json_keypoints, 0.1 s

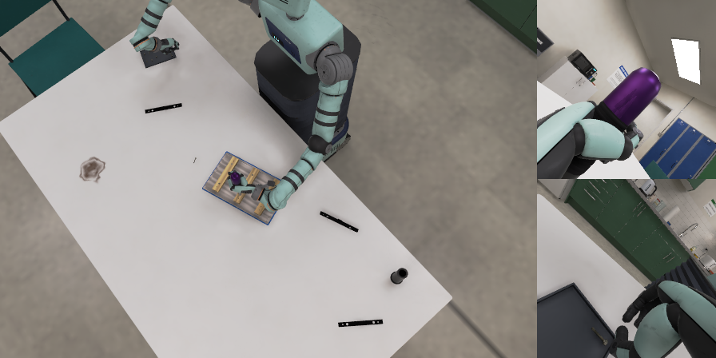R 383 -460 32, -8 2 -100, -97 21 8, 2, tips 14 29 91, 15 50 92, 5 37 62. L 570 224 192, -20 -97 17, -97 18 -14, 0, tips 31 -52 87, 16 -28 62, 5 -27 61. Base. Camera 833 875 1909, -19 -29 -94, -76 65 -5
{"right": {"points": [391.6, -462.0, 151.6, 393.1, -462.3, 31.1, 372.1, -457.8, 32.8], "thumb": [14.5, 29.0, 90.6], "index": [15.3, 49.7, 92.0], "middle": [5.2, 36.5, 62.4]}, "left": {"points": [594.2, 340.1, 172.2, 560.3, 226.1, 190.6, 579.8, 222.5, 193.4], "thumb": [31.0, -52.3, 86.7], "index": [16.0, -28.0, 62.3], "middle": [5.0, -27.0, 61.5]}, "base": [0.0, 0.0, 0.000]}

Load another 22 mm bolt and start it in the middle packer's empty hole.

{"right": {"points": [391.9, -462.0, 151.5, 393.5, -462.3, 31.0, 372.2, -457.7, 32.7], "thumb": [14.4, 29.0, 90.5], "index": [15.2, 50.1, 91.9], "middle": [5.2, 36.7, 62.0]}, "left": {"points": [594.4, 339.0, 171.4, 560.6, 225.4, 192.3, 580.1, 221.8, 195.1], "thumb": [28.5, -62.6, 80.3], "index": [16.4, -37.9, 41.3], "middle": [5.3, -37.0, 47.4]}, "base": [0.0, 0.2, 0.000]}
